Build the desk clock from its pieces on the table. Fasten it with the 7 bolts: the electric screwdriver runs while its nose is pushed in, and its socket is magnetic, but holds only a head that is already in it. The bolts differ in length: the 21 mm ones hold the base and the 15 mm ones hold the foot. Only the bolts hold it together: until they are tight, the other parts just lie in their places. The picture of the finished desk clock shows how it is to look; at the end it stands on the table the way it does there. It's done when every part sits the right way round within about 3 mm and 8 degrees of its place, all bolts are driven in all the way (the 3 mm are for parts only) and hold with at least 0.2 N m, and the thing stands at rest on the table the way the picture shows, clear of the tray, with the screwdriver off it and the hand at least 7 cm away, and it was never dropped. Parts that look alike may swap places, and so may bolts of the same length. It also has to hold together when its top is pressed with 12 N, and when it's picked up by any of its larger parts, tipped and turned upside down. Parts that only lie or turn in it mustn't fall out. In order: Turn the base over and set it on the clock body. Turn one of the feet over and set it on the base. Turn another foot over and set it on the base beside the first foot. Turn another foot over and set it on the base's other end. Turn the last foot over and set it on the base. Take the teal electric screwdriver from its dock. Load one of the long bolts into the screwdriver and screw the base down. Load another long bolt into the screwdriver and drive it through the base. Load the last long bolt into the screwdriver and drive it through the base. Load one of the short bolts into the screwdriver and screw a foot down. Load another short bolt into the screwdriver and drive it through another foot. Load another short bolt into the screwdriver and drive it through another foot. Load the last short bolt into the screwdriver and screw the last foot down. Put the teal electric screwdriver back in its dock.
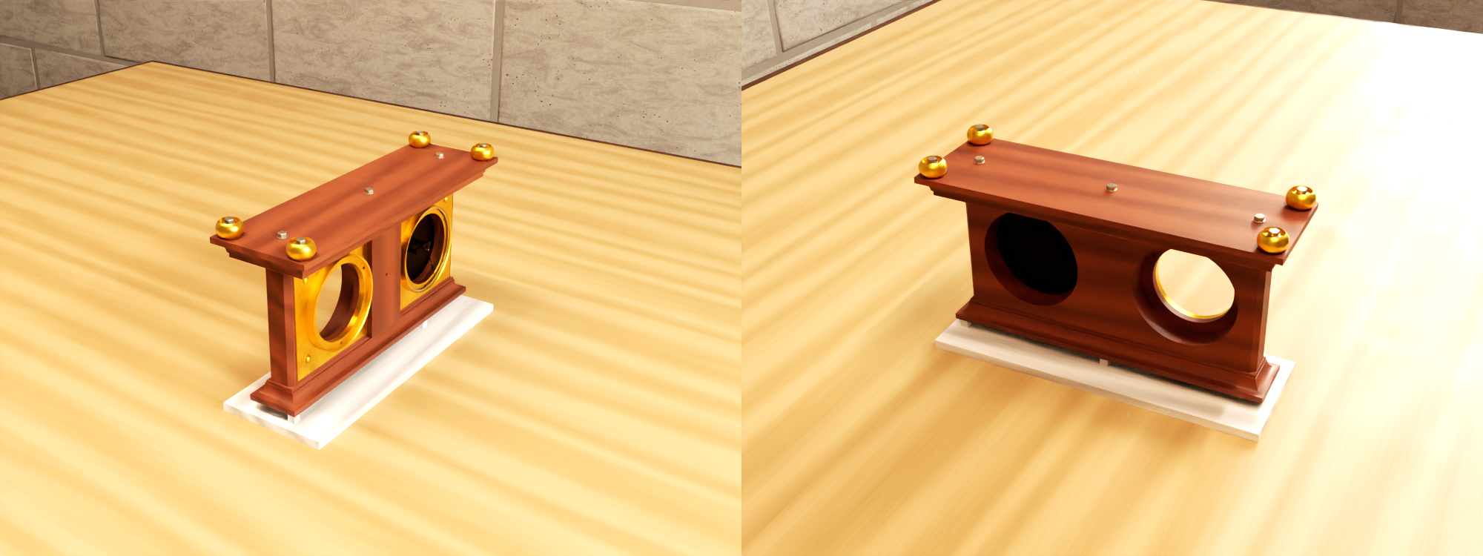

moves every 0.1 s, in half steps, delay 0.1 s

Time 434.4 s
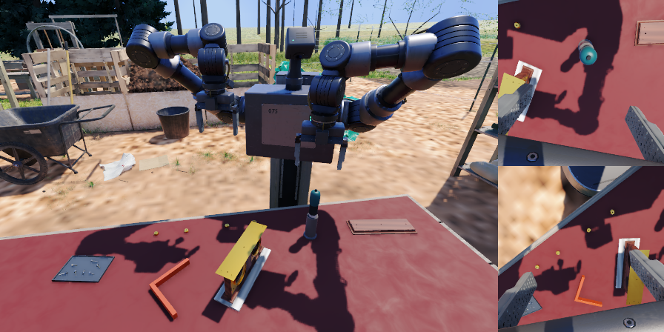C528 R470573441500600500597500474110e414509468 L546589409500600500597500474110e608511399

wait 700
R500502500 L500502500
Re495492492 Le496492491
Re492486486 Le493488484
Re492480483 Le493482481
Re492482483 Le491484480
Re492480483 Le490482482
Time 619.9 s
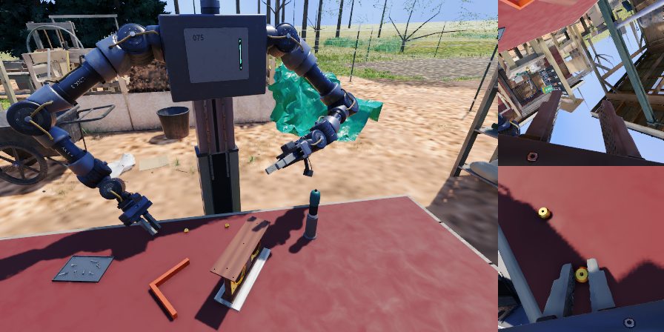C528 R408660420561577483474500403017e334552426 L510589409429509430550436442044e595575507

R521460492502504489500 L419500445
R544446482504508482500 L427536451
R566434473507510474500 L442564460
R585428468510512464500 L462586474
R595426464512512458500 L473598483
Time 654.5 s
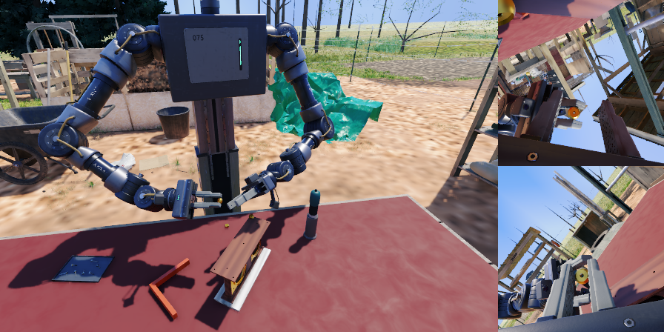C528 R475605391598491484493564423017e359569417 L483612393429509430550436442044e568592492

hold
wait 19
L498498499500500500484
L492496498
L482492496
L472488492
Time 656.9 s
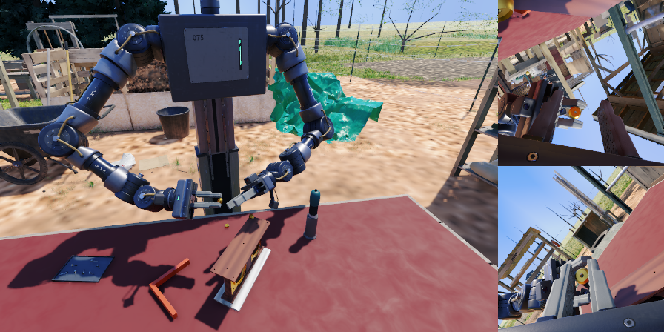C528 R475605390598492484493564423017e359569417 L482611392429509430550436442028e567592491

L469486490
L472486492
L480490495
L488492497
L492496498
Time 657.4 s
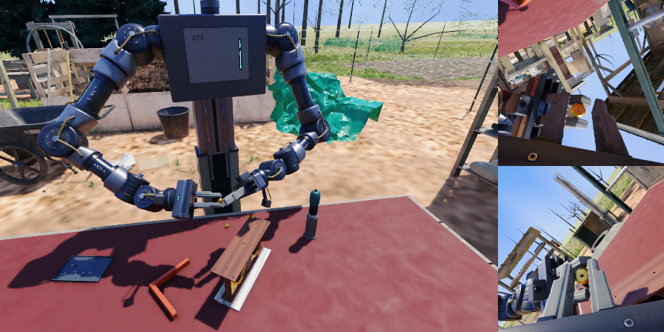C528 R475605390598491484493564423017e359569417 L475608390429509430550436442028e563593488

L496498500
hold
L500500500500500500472
hold
hold
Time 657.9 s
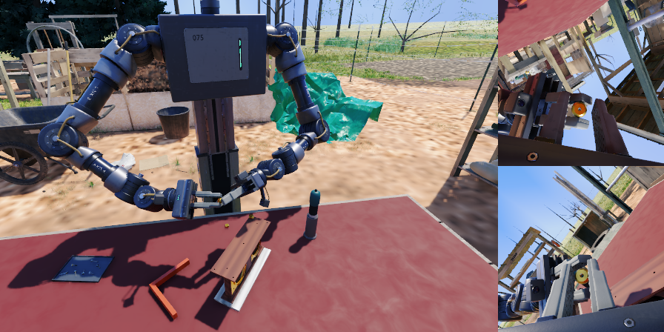C528 R475605390598492484493564423017e359569417 L475608390429509430550436442022e563593488

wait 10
R499500502500500500515
hold
hold
hold
hold
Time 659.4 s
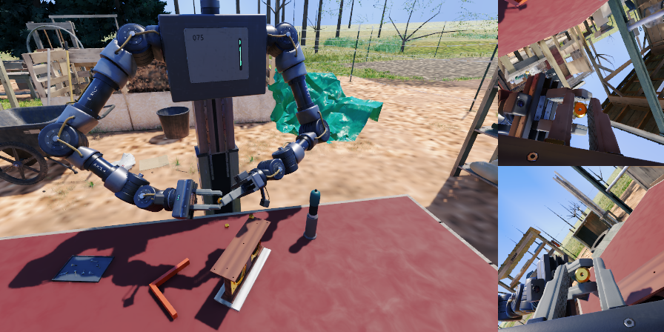C528 R475605391598491484493564423032e359569417 L475608390429509430550436442017e563593488

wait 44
R498498499 L502500501
R494498499 L505500503
R489494495 L510502504
R483490494 L513506506
R478488494 L516508505
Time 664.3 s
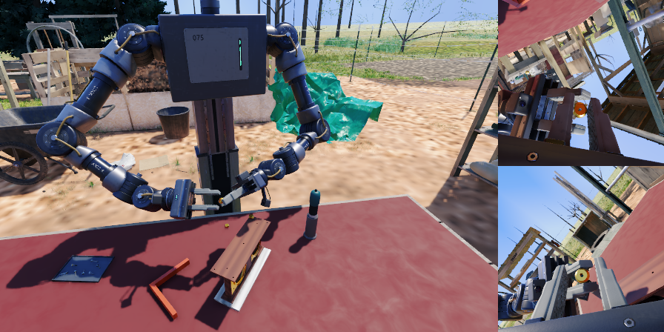C528 R473604390598491484493564423032e357568417 L476608391429509430550436442017e564593489

R476488493 L517508506
R475488491503500499500 L520508505499500497500
R475488491507498500500 L521510508497500493500
R469492497527498498512 L525514509490500478500
R463496503556496497500 L534518509480498452500
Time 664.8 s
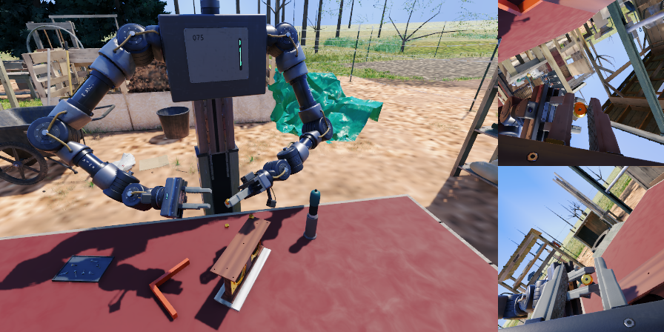C528 R467601388598492484493567426032e354565417 L480611392430510430548434442017e566592490

R459502510579496494500e464478513 L542520512472500431500
R461504514589496493500 L543520515468504419500
R466506514593496494500 L542518512468508415500
R470508514593498494500 L539516512471512414500
R472510515592500496500 L538516511473516413500
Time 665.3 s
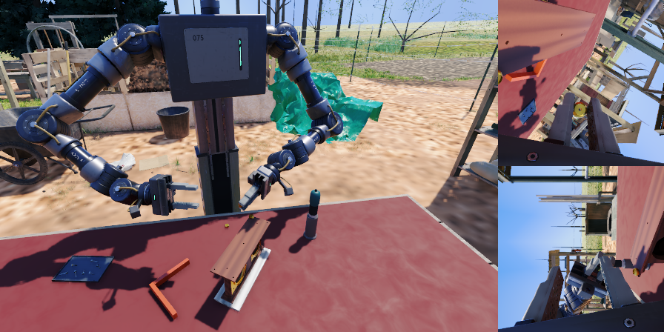C528 R457602391599499484499600492044e344560421 L491616395443536426489407464017e578586490

R470510519593500494500 L538516511475522412500
R469510521591502493500 L538516511479526412500
R467510520589504493500 L537516513483530412500
R470510519579504494500 L538518514486534412500
R472510515561504496500 L540518515490538414500
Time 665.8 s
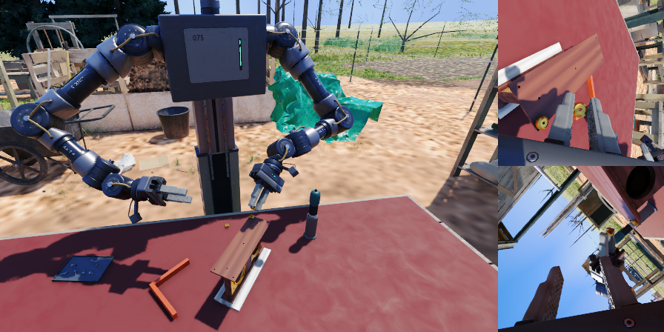C528 R450605395598507483505578562044e337557427 L501619398462559429422438490017e584579483

R481508512542502497500e488488504 L539522517493540416500e518458448
R488504509523502500500 L540526515498542419500
R496500502510500499500 L535528512501540430500
R499502502 L525528509504532448500
L513524506504520467500
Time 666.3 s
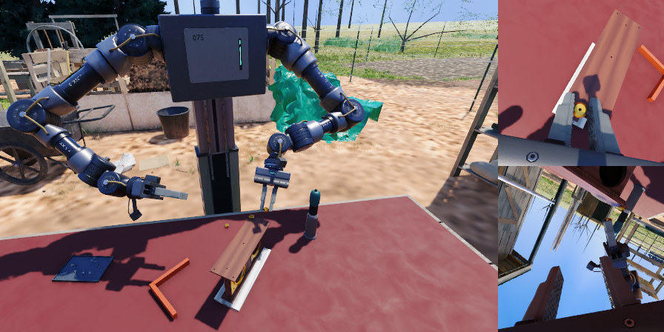C528 R447606397598509484507564577044e335555427 L509625401482575436403495522017e587570472

R499500502 L505518503
hold
L499504502500500500500
hold
hold
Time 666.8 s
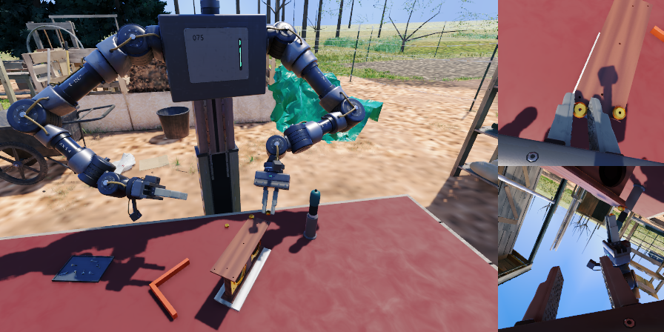C528 R447606397598509484507564577044e335555427 L510628402485577438403501525017e586570470

hold
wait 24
L498500499
L499502494
L499504490
L500504488
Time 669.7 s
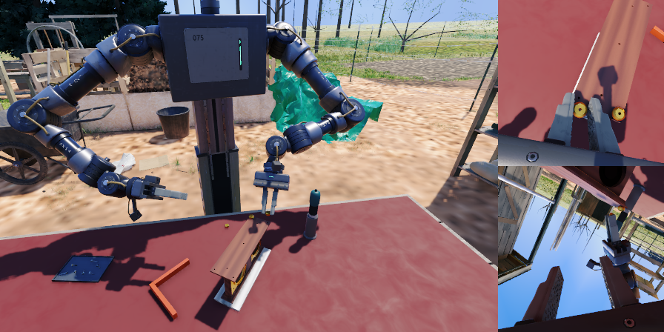C528 R447606397598509484507564577044e335555428 L510628401484577438403501525017e585570470

L500506488
L497506489
L497506489
L497506489
L499506490
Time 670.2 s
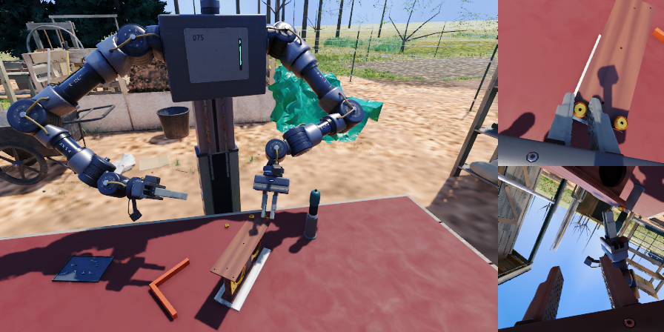C528 R447606397598509484507564577044e335555427 L509630398485577438403501525017e584570468

L499508494
L499510497
L501508498
L500506500
L500506500
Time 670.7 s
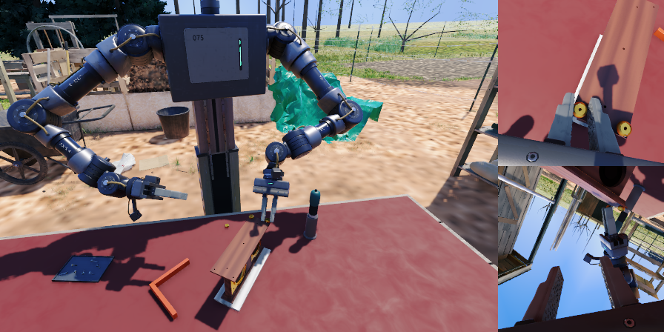C528 R447606397598509484507564577044e335555427 L509632397484577438403501525017e583571468

hold
L500504500
L500504500
L500506500
L500506500
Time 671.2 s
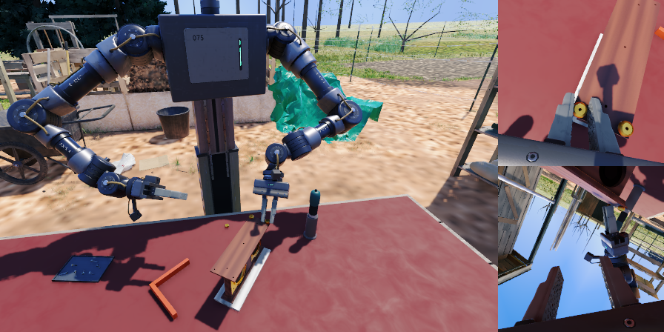C528 R447606397598509484507564577044e335555427 L509633397484577438403501525017e583571468

L500500500
hold
hold
hold
hold
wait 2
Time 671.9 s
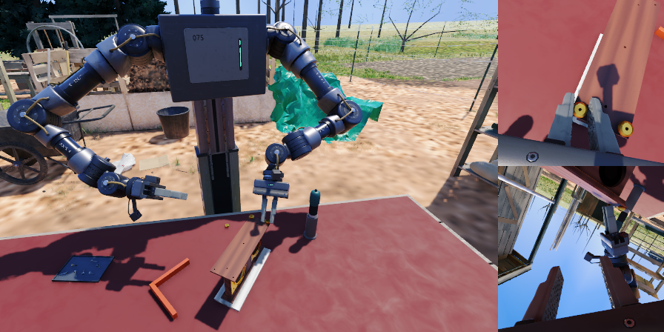C528 R447606397598509484507564577044e335555428 L509633397484577438403501525017e583571468

hold
L502500501500500500514
L502500501500500500508
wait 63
L500498500
L500494500
R499498502499500502500 L500488500
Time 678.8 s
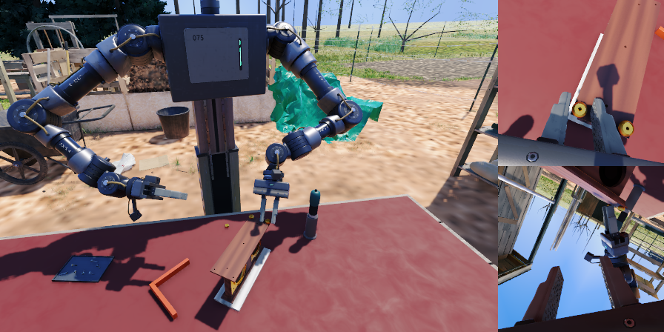C528 R447606397598509484507564577044e335555428 L509632397484577438403501525025e583571468

L500484500
L500482500
L500480500500500500519
L499476502
L494474501500502500500
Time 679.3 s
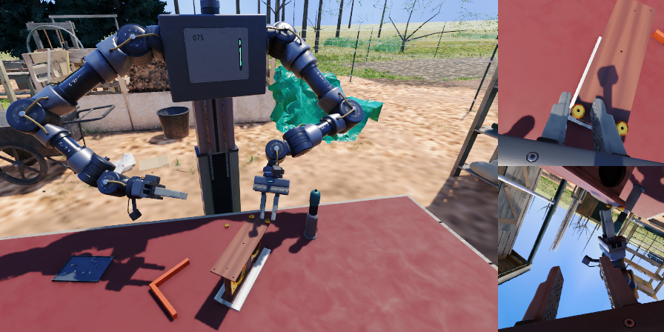C528 R447606397598510484506564576044e335554428 L509628397485577438403501525027e584570467

L482478515500506500500
L462488531502510501500
L441502550503516499500
R500500500 L426516563503522499500
L420520568501526498500
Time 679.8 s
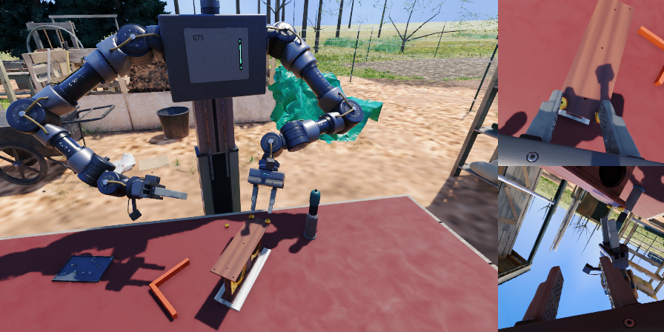C528 R447606397598510484506564576044e335554427 L501625404479577440406501533044e581572467

L418518569500528500500
L420526566500530500500
L426546560502530501500
L435568552502530501500
L447580545499528502500
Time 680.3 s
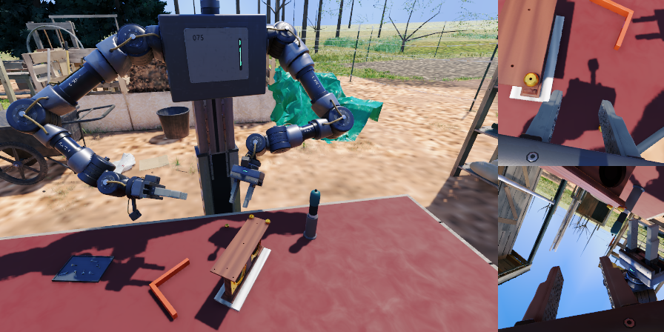C528 R447606397598510484506564576044e335554427 L483632418467578446415501553044e575577467

L456588541497526501500
L464588536498522503500
L474578526499518502500
L486562515499512502500
L493542507
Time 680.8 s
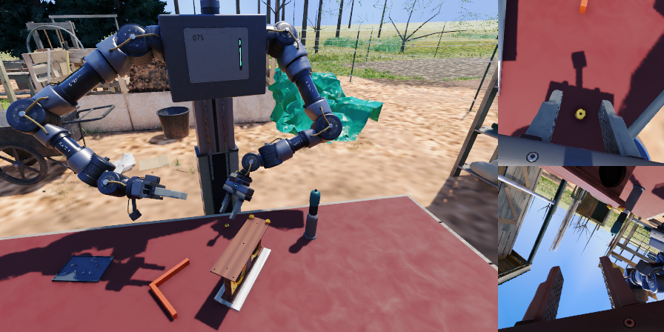C528 R447606397598510484506564576044e335554427 L472653428456577454428501570044e567584471

L498524503
hold
hold
hold
hold
hold
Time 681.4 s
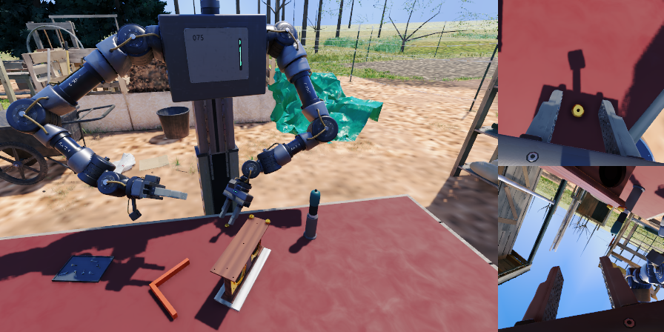C528 R447606397598510484506564576044e335554427 L472658428455577454429500571044e566585472

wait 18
L500502500500500500484
L500506500
L500510500
L497510501
L497512501
L497512501
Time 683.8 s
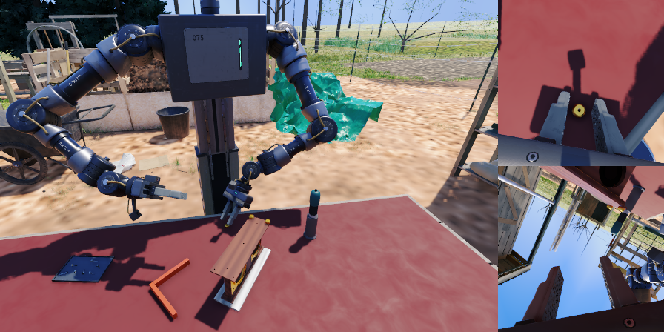C528 R447606397598510484506564576044e335554427 L472659428455577454429500570028e565585472

L499512502
L499512502
L502514501
L503512499
L500510500
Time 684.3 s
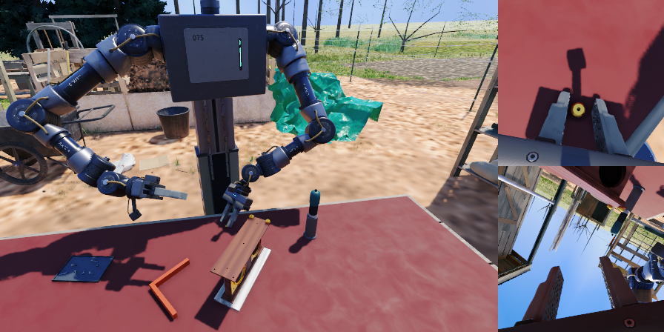C528 R447606397598510484506564576044e335554427 L471663428455577454429500571028e563586473

L498508499
L498506499
L501506498
L500506500
L502506501
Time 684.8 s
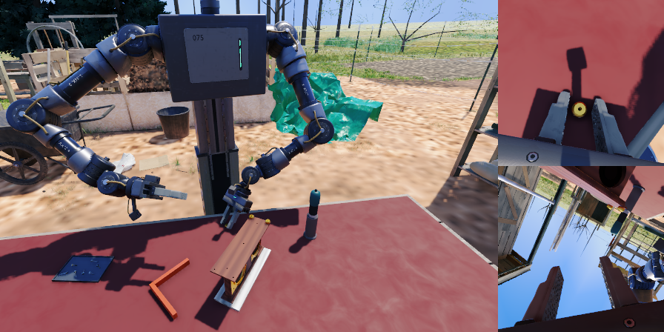C528 R447606397598510484506564576044e335554427 L471664428455577454429500571028e562587473

L500500500
hold
hold
hold
hold
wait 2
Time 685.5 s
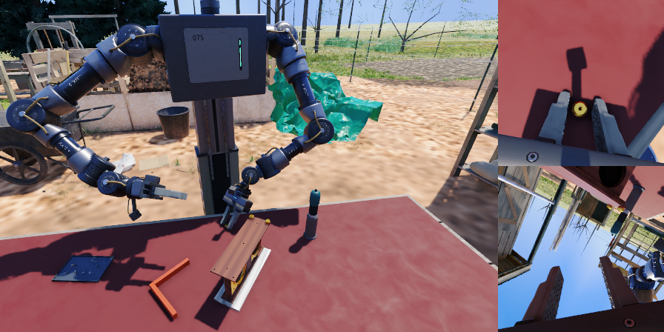C528 R447606397598510484506564576044e335554427 L471664428455577454429500571028e562587473

hold
L500498500500500500472
hold
hold
hold
hold
hold
hold
hold
hold
hold
hold
hold
hold
L502500501
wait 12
L500496500
L501490498
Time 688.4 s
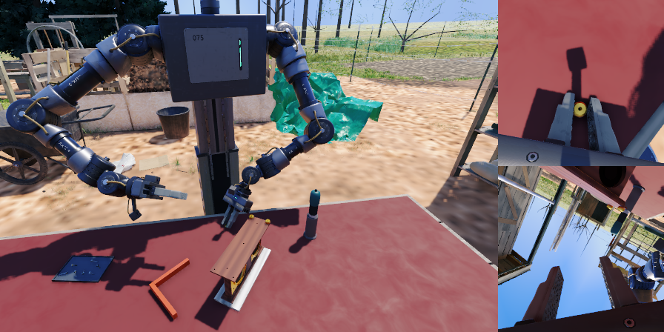C528 R447606397598510484506564576044e335554427 L471664428455577454429500571017e563587473

L501484498
L502482501
L501480503
L500478500
L500474496498498503500
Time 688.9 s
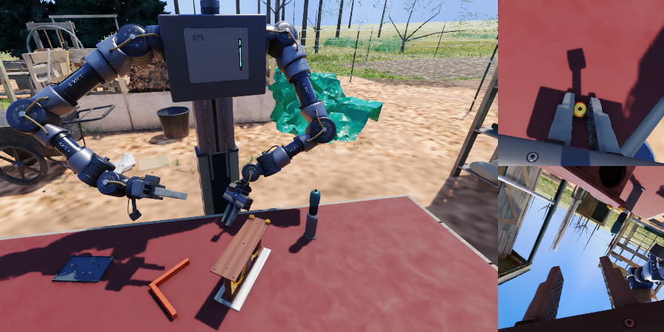C528 R447606397598510484506564576044e335554427 L472660428455577454429501570017e565585472

R503500499 L502466492498496508500
R516500501 L514448481493490519500
R535500500 L525426466490486531500
R560498502 L534412455487480548500
R581498503 L539404449485478559500
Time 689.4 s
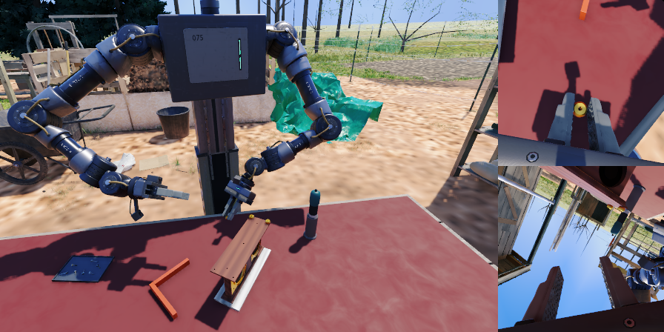C528 R451606397598510484506564576044e338557426 L475648424448567447425493565017e574582476

R593498501 L541402448484478568500
R594500499 L541402448484480572500
R590508499 L546400448484484575500
R584518500 L549400448485488573500
R575532504e567544487 L552402450487492567500
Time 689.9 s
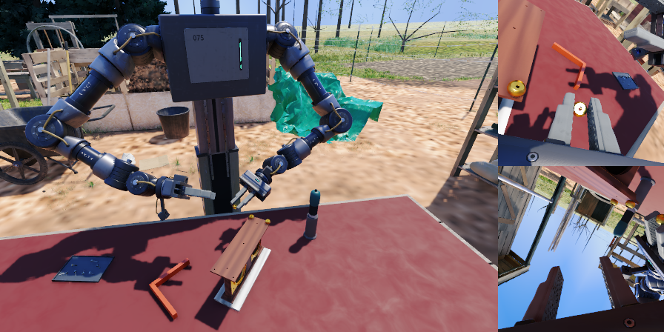C528 R473607397598509484506564576044e353569421 L485625411431525432429457556017e583581486

R567538509 L550408453489496559500
R554524512 L541424464492498544500
R541504513 L530444474494500529500
R525494509 L517468487
R514496504 L509484494499500506500
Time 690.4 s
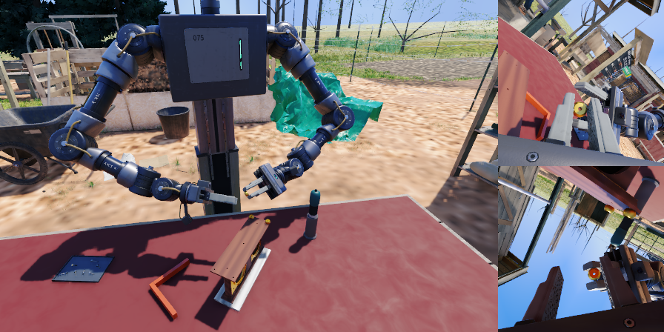C528 R487611399598509484506564576044e363575420 L495606402430493429448437558017e585580488

R504498500 L502494497
Le501496494
hold
hold
hold
